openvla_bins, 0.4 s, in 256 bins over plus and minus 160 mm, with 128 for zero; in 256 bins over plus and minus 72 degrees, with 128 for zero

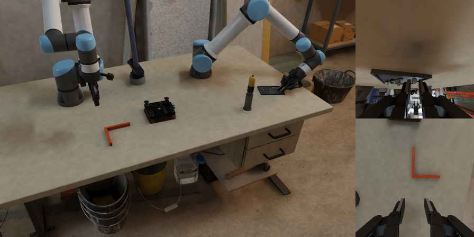R -379 -91 1406, -1 81 59, 40 54 -74, 40. L 632 -181 1844, -73 67 15, 35 56 -75, 17. Camera 1715, 1 -81 -59

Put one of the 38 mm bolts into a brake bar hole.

128 128 128 128 128 128 119 128 129 129 128 128 128 49
